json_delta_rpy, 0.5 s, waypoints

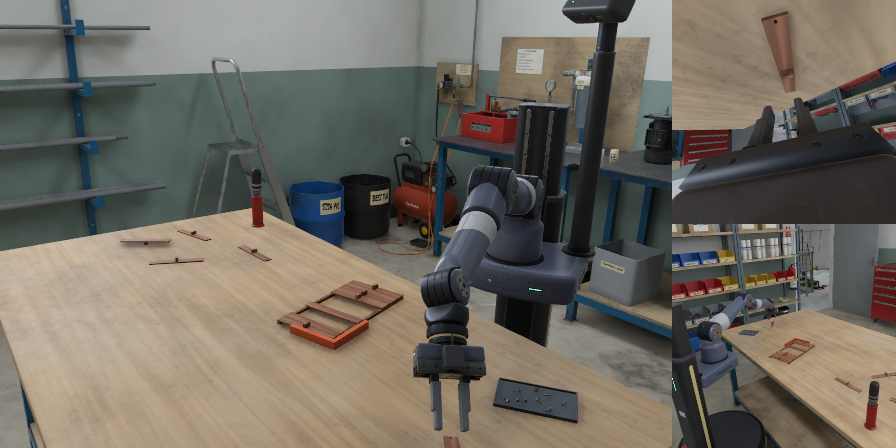R 872 98 77, 63 31 -72, -50 87 -6, 31. Base. Camera 1669 334 660, -83 -47 -30, -49 87 0

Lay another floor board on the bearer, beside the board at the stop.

{"arm": {"position": {"x": 8.9, "y": 14.1, "z": -26.0}, "rotation": {"roll": 3.8, "pitch": 0.3, "yaw": -3.4}}}
